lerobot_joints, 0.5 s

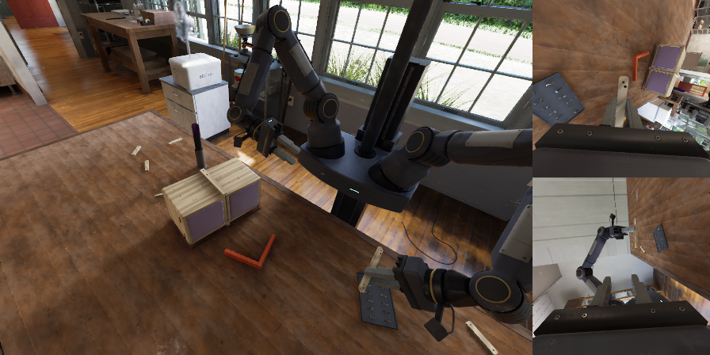R joints 22 25 9 113 56 73 -46, 404 -91 322, 0 98 -20, 0 -20 -98, 36. L joints 37 43 21 84 14 65 -23, 504 239 181, 1 -75 -66, 7 -66 75, 15. Torso joints 536. Base. Camera 900 206 725, -59 -47 -65, -65 76 5
{"right_j1.pos": 22.1, "right_j2.pos": 25.5, "right_j3.pos": 9.4, "right_j4.pos": 112.7, "right_j5.pos": 55.8, "right_j6.pos": 72.9, "right_j7.pos": -46.1, "right_grip.pos": 33, "left_j1.pos": 37.0, "left_j2.pos": 43.5, "left_j3.pos": 21.3, "left_j4.pos": 83.6, "left_j5.pos": 14.0, "left_j6.pos": 65.5, "left_j7.pos": -23.2, "left_grip.pos": 14, "t1.pos": 536.0, "forward.pos": 0.0, "left.pos": 0.0, "turn_left.pos": 0.0}

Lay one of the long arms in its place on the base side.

{"right_j1.pos": 23.8, "right_j2.pos": 35.8, "right_j3.pos": 12.7, "right_j4.pos": 114.2, "right_j5.pos": 63.7, "right_j6.pos": 73.5, "right_j7.pos": -57.0, "right_grip.pos": 33, "left_j1.pos": 40.3, "left_j2.pos": 42.7, "left_j3.pos": 32.2, "left_j4.pos": 97.5, "left_j5.pos": 29.2, "left_j6.pos": 60.3, "left_j7.pos": -29.2, "left_grip.pos": 0, "t1.pos": 536.0, "forward.pos": 0.0, "left.pos": -0.1, "turn_left.pos": 0.0}
